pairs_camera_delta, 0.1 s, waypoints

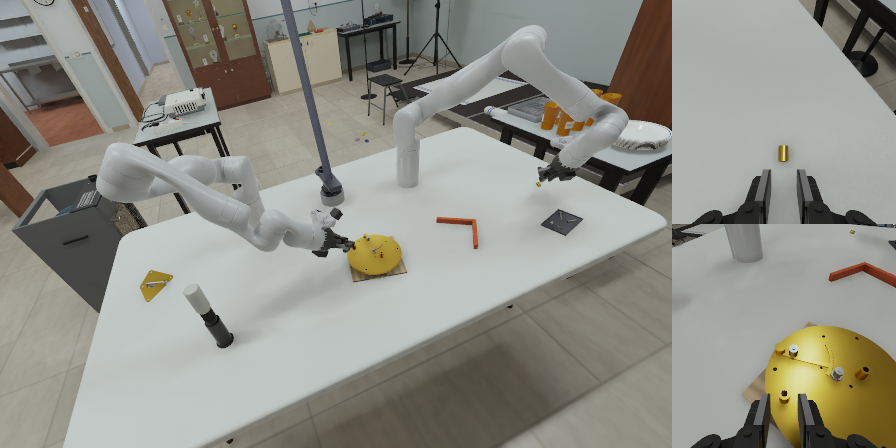R 31 57 991, 62 13 78, 69 38 -61, 23. L 780 -173 1136, 13 28 95, 99 -9 -11, 22. Camera 749, -14 -77 -63

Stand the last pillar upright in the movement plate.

R: position x=+0 y=+0 z=+1 rotation rx=+0.1 ry=+0.0 rz=+0.0 grip=-3 | L: position x=+0 y=-1 z=+1 rotation rx=-0.1 ry=+0.3 rz=+0.1
